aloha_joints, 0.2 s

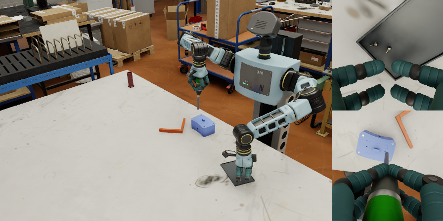R joints 127 35 -100 99 -58 103 -36, 411 -132 261, -6 -9 -99, 18 -98 8, 0, tips 20 -5 125, 19 6 126, -19 10 128, -19 -15 130. L joints 108 39 -127 76 -72 76 -121, 546 293 29, -7 10 -99, -87 -49 1, 7, tips 19 12 109, 19 -11 109, -19 -11 109, -19 11 109. Torso joints 562. Base. Camera 1353 833 929, -52 -69 -51, -78 63 -6
[1.882, 0.675, -2.208, 1.322, -1.260, 1.324, -2.109, 0.06, 0.019, 0.012, 0.109, 0.019, -0.011, 0.109, -0.019, -0.011, 0.109, -0.019, 0.011, 0.109, 2.217, 0.606, -1.747, 1.731, -1.013, 1.800, -0.634, 0.00, 0.020, -0.005, 0.125, 0.019, 0.006, 0.126, -0.019, 0.010, 0.128, -0.019, -0.015, 0.130, 0.562, 0.000, 0.000, 0.000]

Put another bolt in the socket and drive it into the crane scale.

[1.853, 0.665, -2.215, 1.310, -1.278, 1.295, -2.103, 0.06, 0.019, 0.012, 0.109, 0.019, -0.012, 0.109, -0.019, -0.012, 0.109, -0.019, 0.012, 0.109, 2.225, 0.689, -1.715, 1.737, -1.008, 1.772, -0.680, 0.00, 0.018, 0.010, 0.117, 0.019, -0.022, 0.107, -0.019, -0.022, 0.105, -0.019, 0.022, 0.104, 0.562, 0.000, 0.000, 0.000]
